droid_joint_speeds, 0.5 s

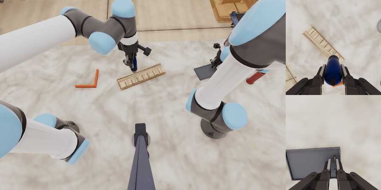R joints -33 5 137 142 90 135, 448 -515 37, 0 0 -100, 20 -98 0, 10. L joints 36 0 107 108 87 -77, 362 22 236, -1 -5 -100, -92 39 -1, 36. Camera -100 -3 841, 41 -2 -91, -6 -100 0

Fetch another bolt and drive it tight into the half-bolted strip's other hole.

[0.01, 0.03, 0.00, 0.04, 0.00, 0.01, 0.88, 0.00, 0.00, 0.02, 0.02, 0.00, 0.00, 0.69]
